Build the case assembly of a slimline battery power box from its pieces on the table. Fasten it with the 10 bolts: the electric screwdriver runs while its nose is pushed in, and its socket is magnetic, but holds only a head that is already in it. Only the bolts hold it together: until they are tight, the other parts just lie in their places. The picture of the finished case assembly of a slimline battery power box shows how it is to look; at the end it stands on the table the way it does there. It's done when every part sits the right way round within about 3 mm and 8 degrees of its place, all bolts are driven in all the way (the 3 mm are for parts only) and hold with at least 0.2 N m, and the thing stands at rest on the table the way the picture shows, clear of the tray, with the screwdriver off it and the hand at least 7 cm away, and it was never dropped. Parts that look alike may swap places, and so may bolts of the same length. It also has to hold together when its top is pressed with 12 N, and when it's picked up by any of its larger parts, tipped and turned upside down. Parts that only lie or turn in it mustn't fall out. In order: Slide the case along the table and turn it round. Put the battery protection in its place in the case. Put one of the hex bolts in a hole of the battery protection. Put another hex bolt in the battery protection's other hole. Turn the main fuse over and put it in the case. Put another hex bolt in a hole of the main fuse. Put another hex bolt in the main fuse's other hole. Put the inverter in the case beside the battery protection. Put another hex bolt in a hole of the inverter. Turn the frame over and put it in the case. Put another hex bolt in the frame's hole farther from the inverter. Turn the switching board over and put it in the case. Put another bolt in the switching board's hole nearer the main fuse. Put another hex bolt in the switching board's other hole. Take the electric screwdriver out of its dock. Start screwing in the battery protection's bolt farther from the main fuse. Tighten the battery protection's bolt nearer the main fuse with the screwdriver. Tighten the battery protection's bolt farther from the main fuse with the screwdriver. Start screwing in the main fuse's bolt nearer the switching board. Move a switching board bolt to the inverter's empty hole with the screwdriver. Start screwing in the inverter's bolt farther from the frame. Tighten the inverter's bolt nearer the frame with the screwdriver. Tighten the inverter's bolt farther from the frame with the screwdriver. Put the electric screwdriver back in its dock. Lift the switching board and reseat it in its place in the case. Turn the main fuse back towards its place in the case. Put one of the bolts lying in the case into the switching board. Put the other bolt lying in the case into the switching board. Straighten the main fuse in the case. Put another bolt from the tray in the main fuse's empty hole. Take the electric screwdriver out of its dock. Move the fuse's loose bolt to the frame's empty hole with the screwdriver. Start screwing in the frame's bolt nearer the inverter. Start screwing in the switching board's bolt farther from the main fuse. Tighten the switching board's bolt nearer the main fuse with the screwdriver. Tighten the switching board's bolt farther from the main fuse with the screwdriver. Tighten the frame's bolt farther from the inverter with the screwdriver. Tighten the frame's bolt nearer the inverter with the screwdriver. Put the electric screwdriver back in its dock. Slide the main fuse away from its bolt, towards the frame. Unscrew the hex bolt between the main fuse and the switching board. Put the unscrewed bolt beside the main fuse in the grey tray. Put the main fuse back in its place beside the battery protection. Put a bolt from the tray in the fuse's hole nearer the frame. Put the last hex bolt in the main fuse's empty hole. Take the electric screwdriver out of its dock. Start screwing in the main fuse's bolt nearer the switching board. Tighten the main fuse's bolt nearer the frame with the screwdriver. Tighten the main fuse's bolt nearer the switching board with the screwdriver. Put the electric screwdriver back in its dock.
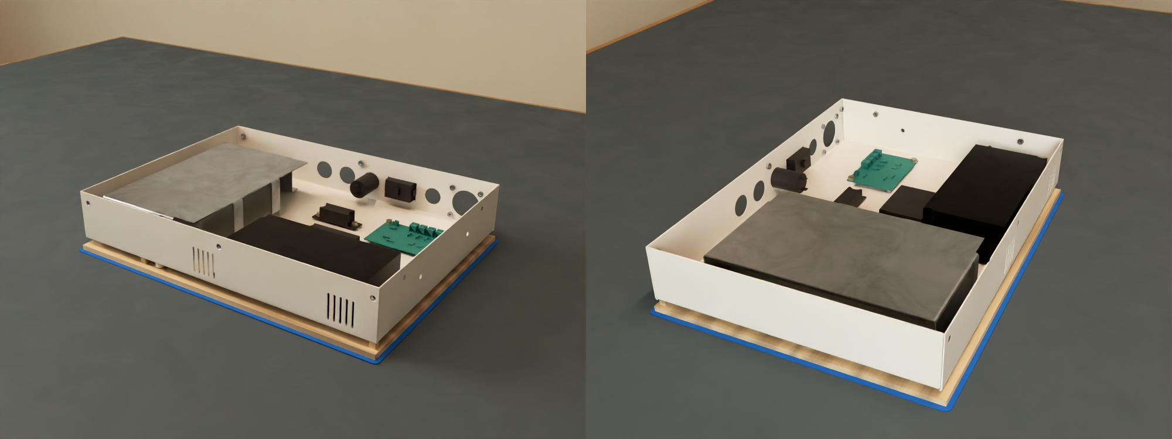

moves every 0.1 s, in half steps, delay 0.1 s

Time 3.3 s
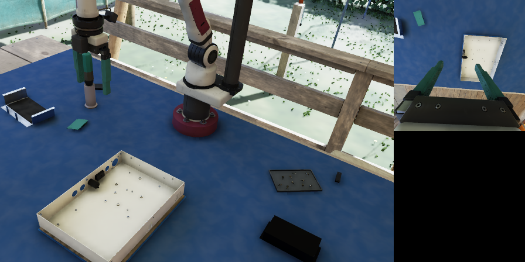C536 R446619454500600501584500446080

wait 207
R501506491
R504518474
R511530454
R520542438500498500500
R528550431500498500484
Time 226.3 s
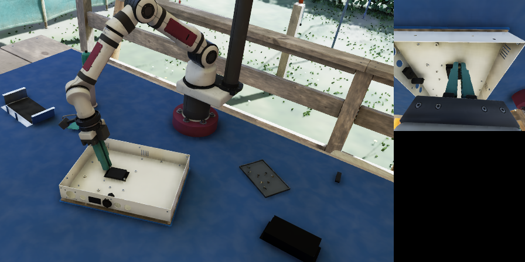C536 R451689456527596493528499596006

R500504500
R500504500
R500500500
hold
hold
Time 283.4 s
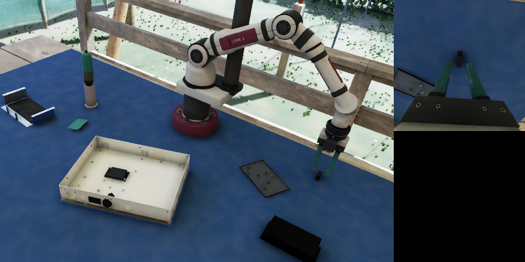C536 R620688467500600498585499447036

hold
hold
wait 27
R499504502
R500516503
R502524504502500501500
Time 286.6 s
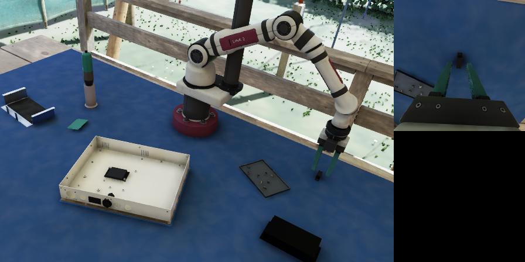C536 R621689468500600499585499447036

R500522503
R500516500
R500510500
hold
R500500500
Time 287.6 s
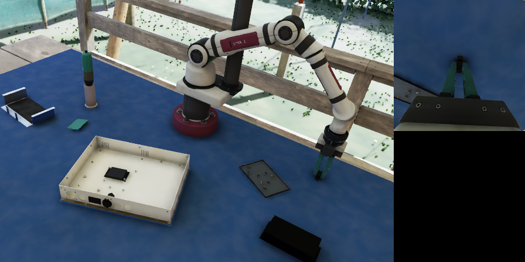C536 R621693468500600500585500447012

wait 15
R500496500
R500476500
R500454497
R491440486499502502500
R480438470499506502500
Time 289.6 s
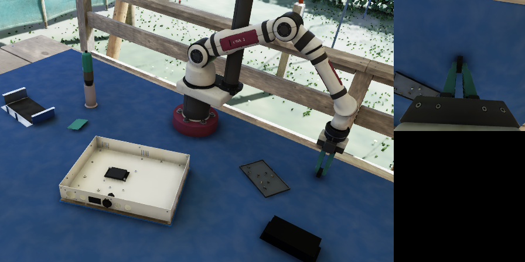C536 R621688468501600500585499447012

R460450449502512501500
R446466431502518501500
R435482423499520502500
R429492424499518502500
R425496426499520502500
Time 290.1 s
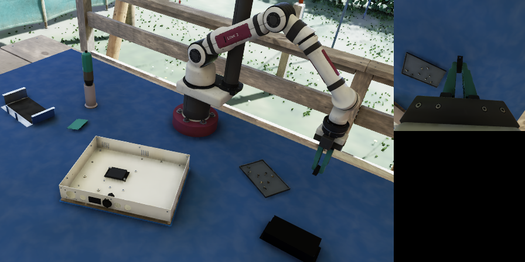C536 R609677454500600500578500437012

R421498428499520502500
R418498433499520502500
R416498439499520502500
R414498442499520502500
R411500445499520502500
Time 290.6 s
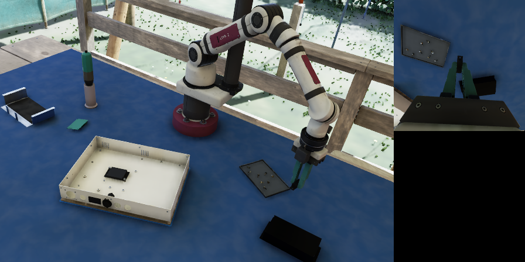C536 R588676435501600500565500424012

R406500452499520502500
R403500457499520502500
R402502461498520503500
R401502465498520503500
R398500470499520502500
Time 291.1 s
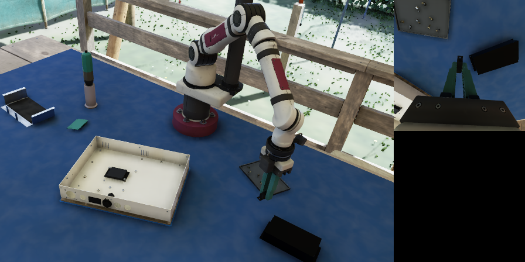C536 R563676423501600500550499413012

R395498478500520503500
R396498484500520503500
R397498485499520502500
R398500490499520502500
R396500496500520503500
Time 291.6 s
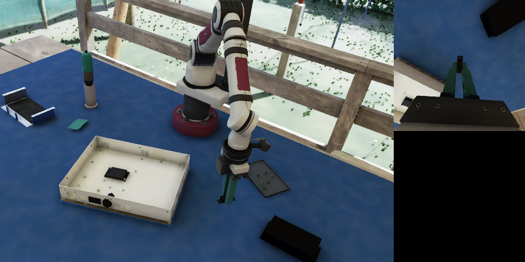C536 R535675417501600499533499406012

R396498501500520503500
R394498507500522503500
R393498511502522501500
R395498515502520501500
R396496521500520503500
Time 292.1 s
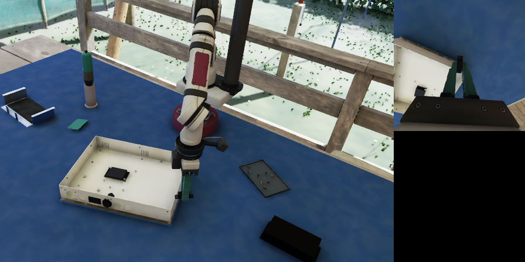C536 R507674418501600500514500401012

R398496525500520503500
R399498530500520503500
R400500536500522503500
R405502542500522503500
R411506544502520501500
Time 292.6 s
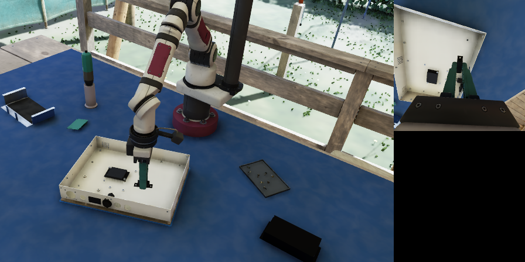C536 R480673425500600499495499400012

R422520542502518501500
R439534537500514503500
R465546524500508503500
R486550509
R496540502500502500500
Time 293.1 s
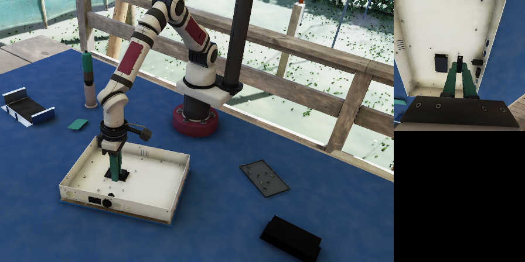C536 R462680435500600500481500402012

R500526500
R500512500
hold
hold
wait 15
R502504501
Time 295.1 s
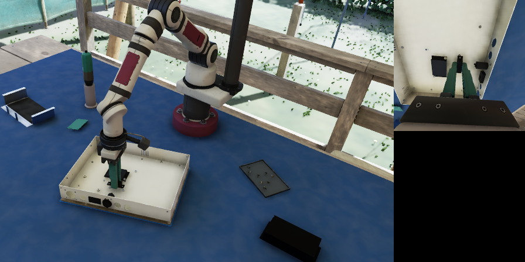C536 R461686435500600500480500402012

R502508501500500503500
R502508501
R502508501
R502508501499500502500
R502508501
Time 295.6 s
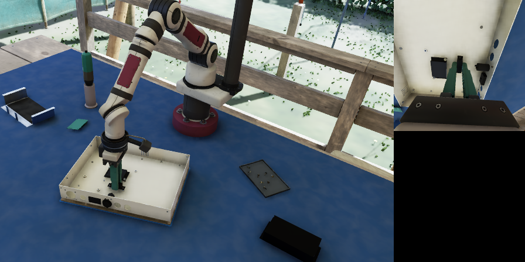C536 R462688436499600500480500402012

R502506501
R500506500
R500504500
R500504500
hold
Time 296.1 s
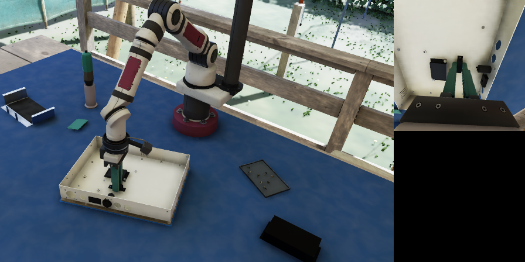C536 R462690436498600499480499402012

R499504502
R500506500
R500500500
hold
hold
hold
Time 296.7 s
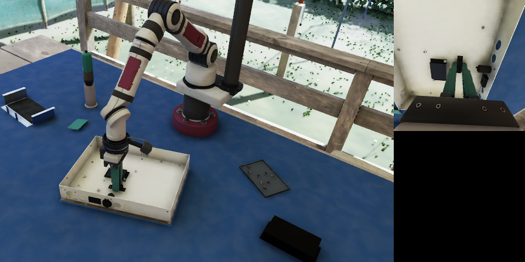C536 R462690436498600499480499402012

hold
hold
hold
hold
hold
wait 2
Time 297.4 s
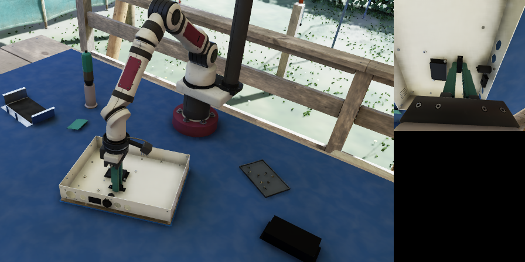C536 R462690436498600499480499402012

hold
hold
hold
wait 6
R497500500
hold
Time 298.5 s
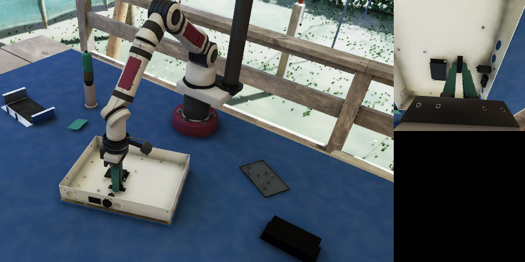C536 R462690436498600499480499402012

hold
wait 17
R500500500500500500514
R500500500500500500508
hold
hold
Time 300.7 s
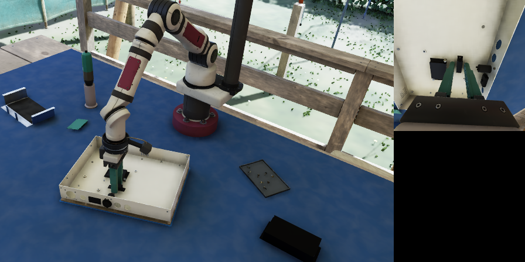C536 R462690436498600499480499402026

hold
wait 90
R500494500
R500480500
R507472500501498498500
R520476502504498495500
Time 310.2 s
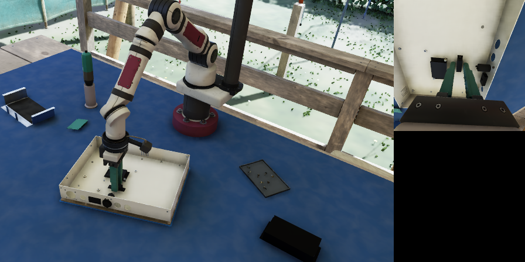C536 R462688436498600499480499402020

R541480505504496491500
R566482508505494484500
R587480514505492476504
R600478516506492472500
R606476518506490472503
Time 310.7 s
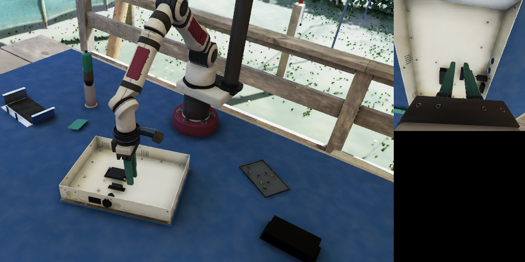C536 R475682438509600503485504401020

R607476519507490470500
R607474519505490469500
R607470519504490468500
R606468520502490467500
R605466519503492465500
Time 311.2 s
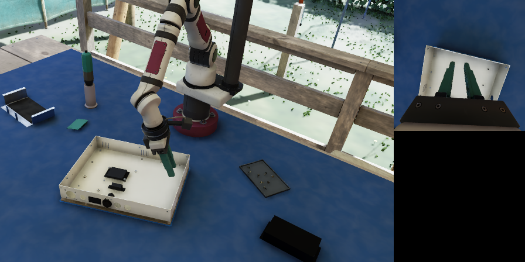C536 R504675442533594509496511401023

R605468519501490464500
R606478518500490463504
R606492518498492462500
R606506518498494462500
R603518518495496462497
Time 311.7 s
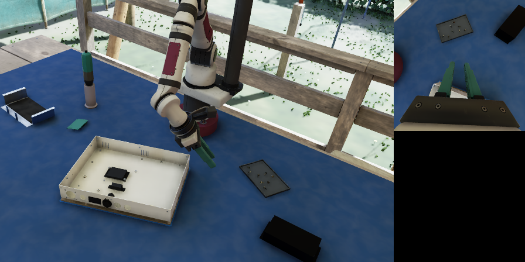C536 R532669448559580513508510401027

R599528517493500465500
R596536518494504468500
R590544519496506472500
R579548520494508478500
R562546520493510485500
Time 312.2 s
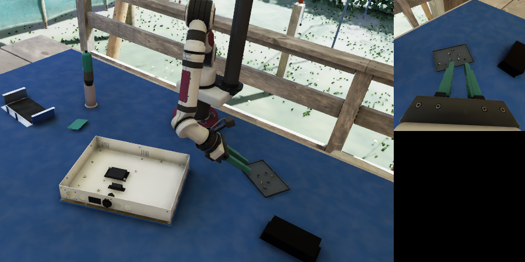C536 R559677452580559510510504401024

R541540515496510492500
R521532508498506496500
R508522503
R502510501
hold
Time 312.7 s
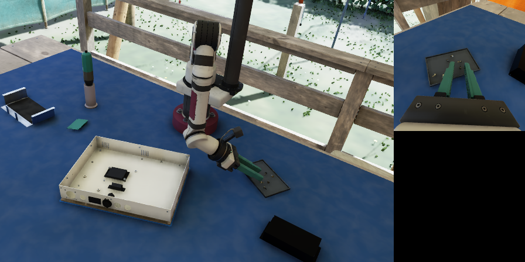C536 R569686456585553504505500400024

hold
hold
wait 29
R500500500500500500490
R501502498
R504506495
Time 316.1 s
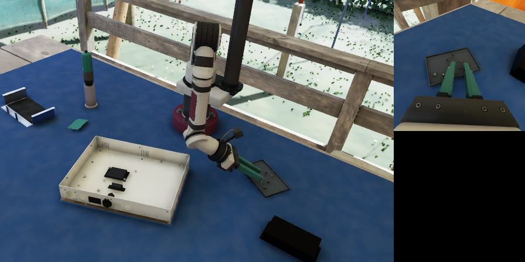C536 R569686456585553504504500400014

R506508495
R507508497
R506508499
R506508499
R506510499
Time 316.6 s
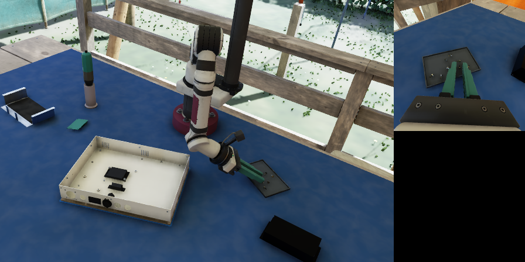C536 R570689455585553504505500400014

R504510501
R503508500
R504508498
R504508498
R503506500
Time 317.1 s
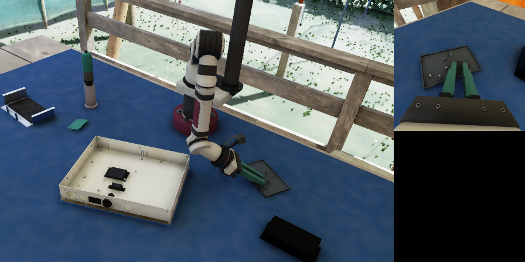C536 R571691455585553504505500400014

R502504501
R503504502
R504506501
R500500500500500500500
R497500500
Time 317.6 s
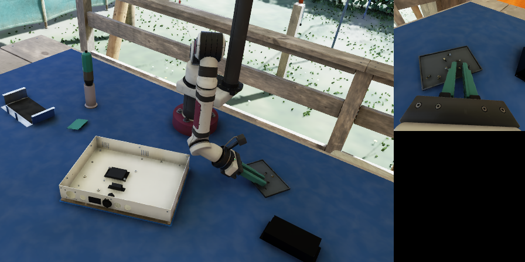C536 R572691455585553504504500400014

hold
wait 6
R500500500500500500486
hold
hold
hold
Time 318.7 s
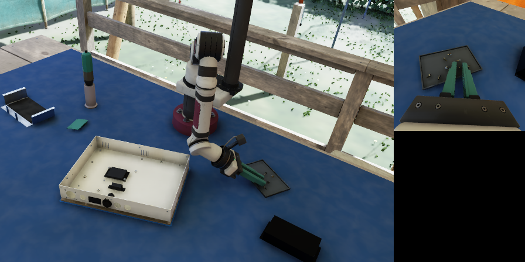C536 R572691455585553503504500400007

hold
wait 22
R500490500
R498474499
R490458500503496502500
R476444505511490505500
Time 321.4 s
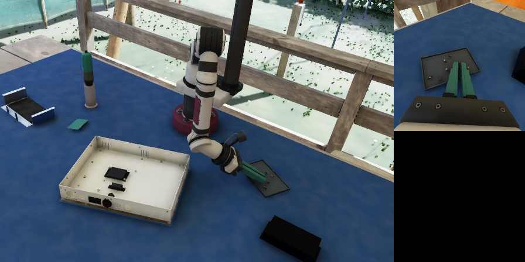C536 R571688455585553504505500400006

R457440508513484512500
R437448511516482522500
R422460512516484529500
R414474506514488532500
R408488500511492535500
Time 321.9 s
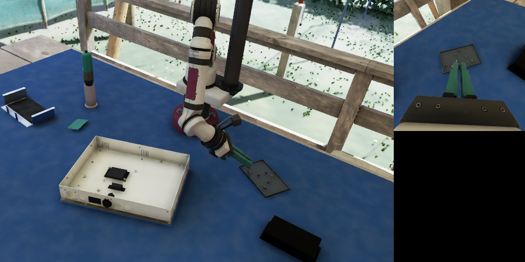C536 R556674457572566520515513402006

R403500494509494539500
R398506488505496541500
R397506482502498541500
R396504479502500541500
R395500478499502542500
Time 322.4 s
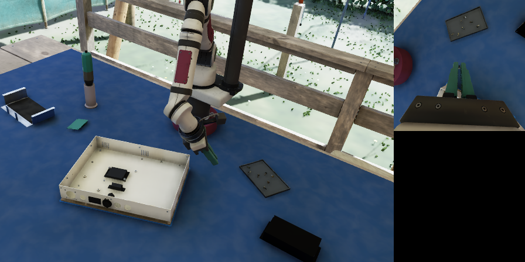C536 R529674454545585526511523403006

R393498477498504540500
R390496474496506539500
R390496474496508539500
R394496472495508541500
R396498469493508540500
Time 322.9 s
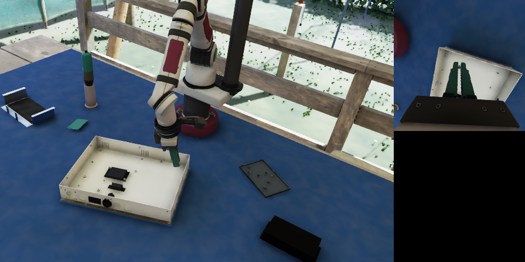C536 R500673447515596522498522403006

R399502469489508539500
R399504469487510538500
R399504469486510537500
R405504471485508534500
R418504473486506529500
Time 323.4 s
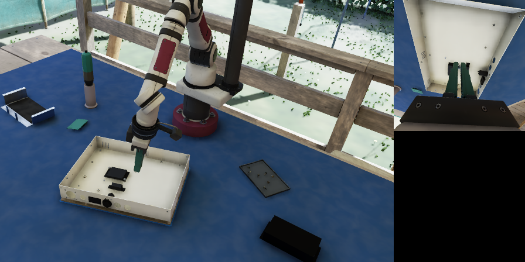C536 R474673439485598512484509402006

R439508478489504522500
R465512487492502514500
R483514493
hold
hold
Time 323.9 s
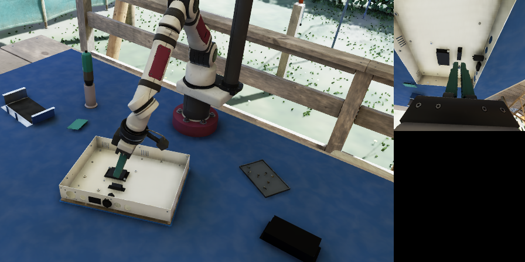C536 R463676435472596506480500402006

hold
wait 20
R503504500
R510518500498500499500
R518532499498500496500
R524540495499500494500
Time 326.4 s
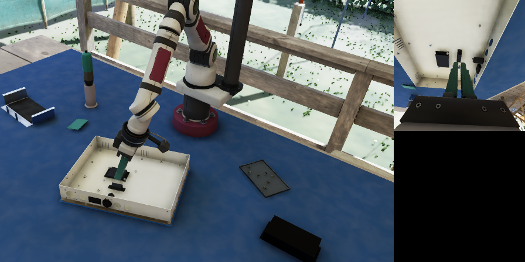C536 R464679435472596505480500402006

R522540496
R514536498
R506528499498500499500
R501514498
hold
